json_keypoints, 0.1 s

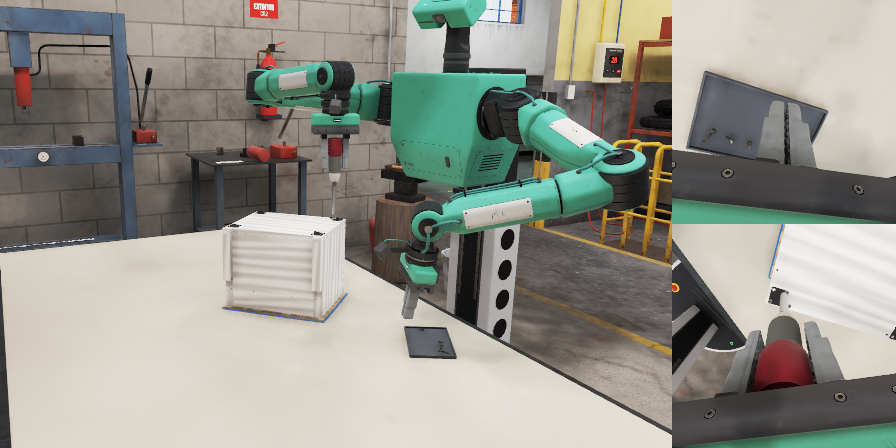R 476 10 345, 0 1 -100, 90 -44 -1, 36. L 508 324 69, 4 -18 -98, -45 -88 14, 2. Base. Camera 1371 1210 559, -58 -78 -24, -80 60 2
{"right": {"points": [476.0, 9.6, 465.3, 450.6, 22.8, 345.4, 500.9, -2.0, 345.2]}, "left": {"points": [502.9, 344.9, 187.5, 503.1, 314.1, 71.0, 513.0, 333.3, 68.0]}, "base": [0.0, 0.0, 0.000]}

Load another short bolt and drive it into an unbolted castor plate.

{"right": {"points": [469.0, 20.3, 480.9, 449.7, 34.6, 361.1, 487.7, 7.3, 360.8]}, "left": {"points": [493.4, 326.9, 203.8, 495.1, 279.3, 93.2, 499.0, 298.0, 87.0]}}
